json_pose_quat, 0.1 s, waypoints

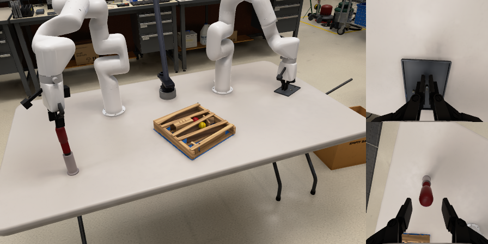R 501 -566 261, 5 -13 -99, -93 -37 0, 58. L 223 656 39, 2 -3 -100, -88 -48 0, 6. Camera 1566 -414 833, -81 26 -53, 33 94 -4
{"right": {"position": [0.501, -0.566, 0.261], "rotation": [0.042, 0.826, -0.559, 0.058], "gripper": 0.058}, "left": {"position": [0.223, 0.656, 0.039], "rotation": [0.007, 0.859, -0.512, 0.015], "gripper": 0.006}}

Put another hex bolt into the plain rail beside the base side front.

{"right": {"position": [0.501, -0.566, 0.262], "rotation": [0.042, 0.825, -0.561, 0.055]}, "left": {"position": [0.222, 0.657, 0.056], "rotation": [0.011, 0.856, -0.516, 0.018], "gripper": 0.000}}
